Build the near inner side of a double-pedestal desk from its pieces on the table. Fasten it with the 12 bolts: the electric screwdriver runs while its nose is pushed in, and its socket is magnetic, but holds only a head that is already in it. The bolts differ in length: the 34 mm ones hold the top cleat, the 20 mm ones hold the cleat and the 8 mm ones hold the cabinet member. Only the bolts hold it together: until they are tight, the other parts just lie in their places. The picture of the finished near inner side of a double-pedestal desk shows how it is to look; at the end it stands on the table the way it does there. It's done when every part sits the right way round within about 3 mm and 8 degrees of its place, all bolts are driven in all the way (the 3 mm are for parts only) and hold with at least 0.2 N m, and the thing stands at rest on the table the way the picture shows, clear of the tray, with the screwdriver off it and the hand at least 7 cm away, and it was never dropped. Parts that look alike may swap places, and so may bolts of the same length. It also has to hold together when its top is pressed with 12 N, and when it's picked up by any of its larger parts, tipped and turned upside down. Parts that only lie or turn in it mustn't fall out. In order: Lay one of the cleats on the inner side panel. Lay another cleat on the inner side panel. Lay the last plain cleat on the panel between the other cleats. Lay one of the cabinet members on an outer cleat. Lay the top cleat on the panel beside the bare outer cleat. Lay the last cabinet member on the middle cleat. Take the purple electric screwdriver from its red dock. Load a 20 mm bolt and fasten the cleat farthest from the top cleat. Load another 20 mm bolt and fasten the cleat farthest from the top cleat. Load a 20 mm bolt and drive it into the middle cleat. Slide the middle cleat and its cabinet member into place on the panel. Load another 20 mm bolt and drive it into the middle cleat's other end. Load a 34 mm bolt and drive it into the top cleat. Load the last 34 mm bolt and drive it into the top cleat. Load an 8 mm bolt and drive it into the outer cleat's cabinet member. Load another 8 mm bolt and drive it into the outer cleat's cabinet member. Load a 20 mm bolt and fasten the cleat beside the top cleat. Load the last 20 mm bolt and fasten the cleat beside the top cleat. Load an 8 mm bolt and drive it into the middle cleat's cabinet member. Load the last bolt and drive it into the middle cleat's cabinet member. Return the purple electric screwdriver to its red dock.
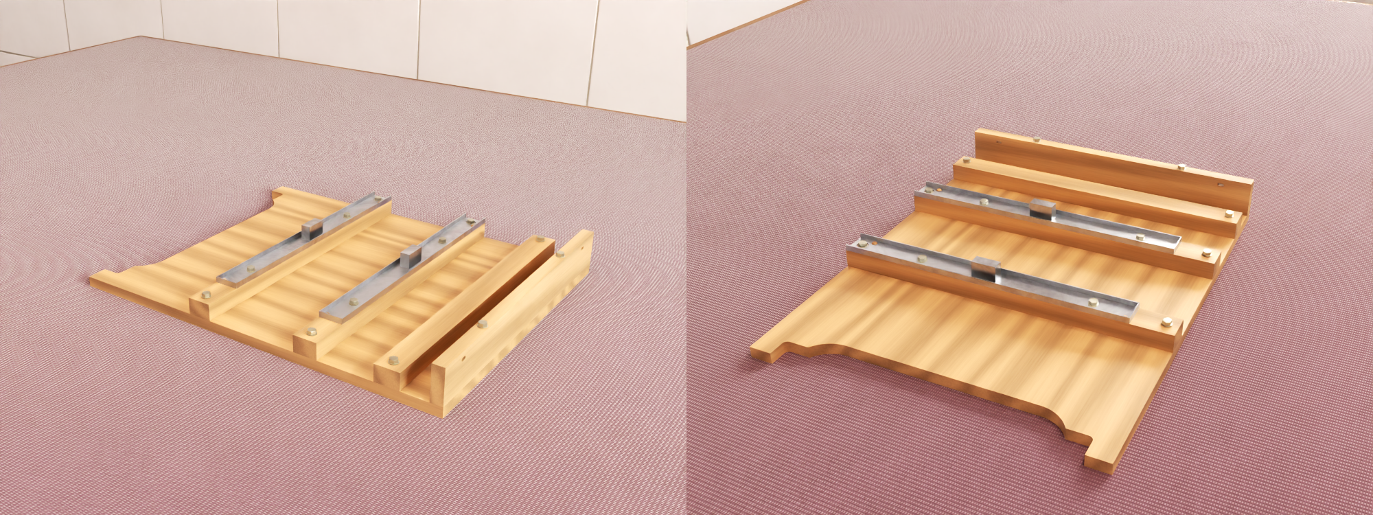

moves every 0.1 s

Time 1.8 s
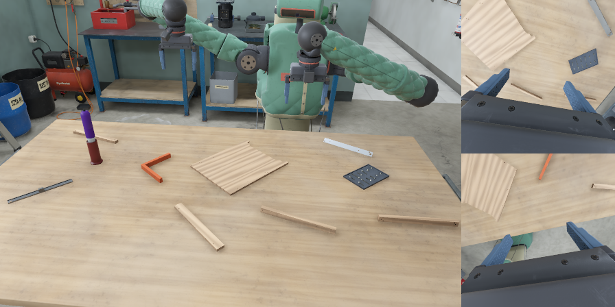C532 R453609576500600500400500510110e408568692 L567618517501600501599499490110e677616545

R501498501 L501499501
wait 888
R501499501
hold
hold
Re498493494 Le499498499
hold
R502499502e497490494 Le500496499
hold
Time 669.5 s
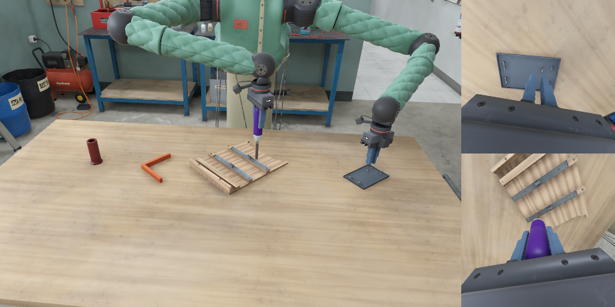C532 R530644527498600499459500591033e411564561 L637680519498600499588503547011e709596622

L506514502503482498500
L503512502501490499500
L501508501
L500505501
L499502501
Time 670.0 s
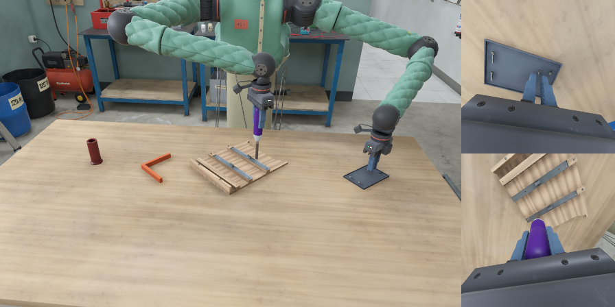C532 R530644527498600499459500591033e411564561 L639686519499600501579500562011e708599621

hold
hold
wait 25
R501500502
R502502502
R502504503
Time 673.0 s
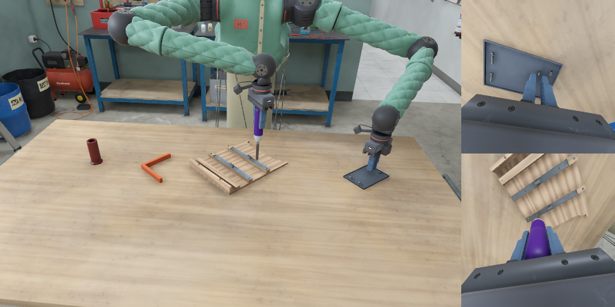C532 R530645527498600499459500591033e412564561 L639687519499600501579500562011e708599621

R502504502
R501503502
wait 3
R499498501
hold
hold
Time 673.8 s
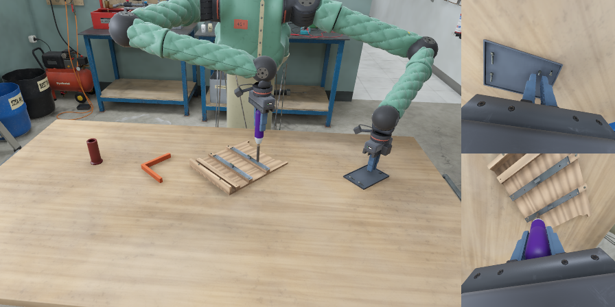C532 R531648527498600499459500591033e412566561 L639687519499600501579500562011e708599621

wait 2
R499499501
R499501501
hold
R500499502
hold
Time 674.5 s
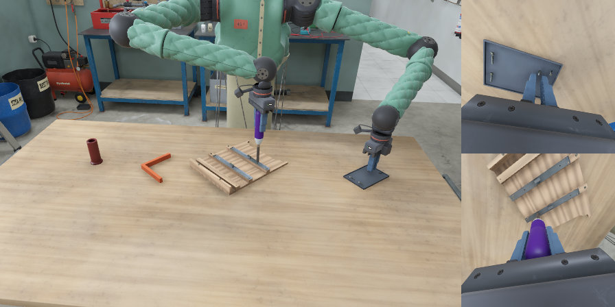C532 R531648527498600499459500591033e412566561 L639687519499600501579500562011e708599621

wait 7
R499499501
R499497501
R499496501
R499495501
hold
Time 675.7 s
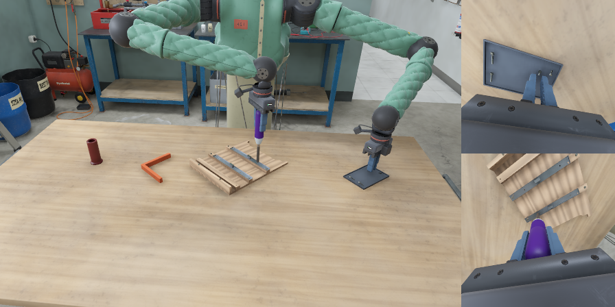C532 R531648527498600499459500591033e412566561 L639687519499600501579500562011e708599621

R499496501
hold
hold
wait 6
R499500501
R500502501
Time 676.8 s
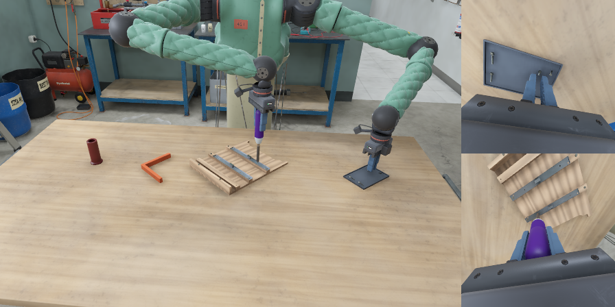C532 R531648527498600499459500591033e412566561 L639687519499600501579500562011e708599621

hold
hold
R499500501
hold
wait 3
R499499502
